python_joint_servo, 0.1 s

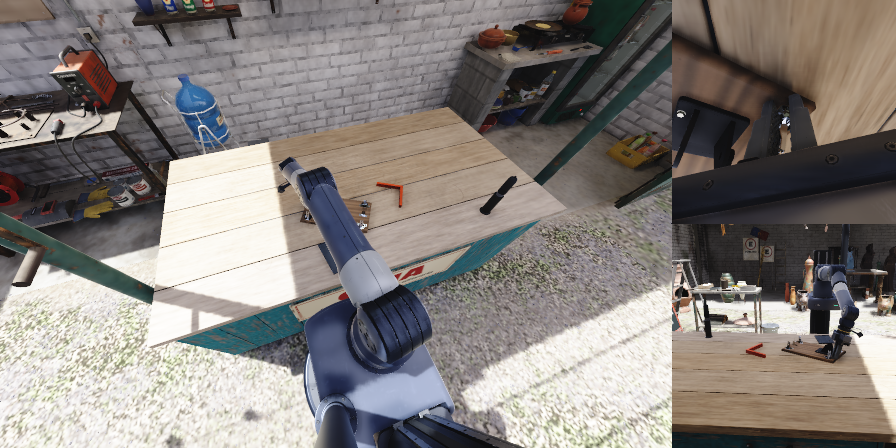R joints -8 91 23 -19 63 85, 737 33 788, 10 -28 -96, 93 36 0, 13. Torso joints 590. Base. Camera 10 132 1604, 54 -18 -82, -31 -95 0
arm.servo_j([-0.143, 1.591, 0.400, -0.327, 1.102, 1.490])
arm.gripper.move(0.013)
torso.move(0.590)
base.move(0.000, 0.000, 0.000)

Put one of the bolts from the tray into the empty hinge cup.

arm.servo_j([-0.143, 1.587, 0.406, -0.327, 1.100, 1.490])
arm.gripper.move(0.021)
